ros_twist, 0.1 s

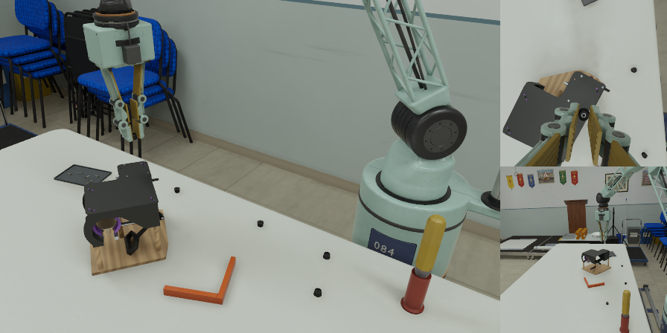R 497 -564 1045, -1 0 -100, -96 28 1, 16. Base. Camera 1096 162 1461, -73 -48 -49, -56 83 2

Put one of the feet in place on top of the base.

twist: {linear: {x: -0.078, y: -0.004, z: -0.152}, angular: {x: 0.00, y: 0.00, z: 0.00}}
gripper: {position: 0.009}
cmd_vel: {linear: {x: 0.000, y: 0.000}, angular: {z: 0.00}}
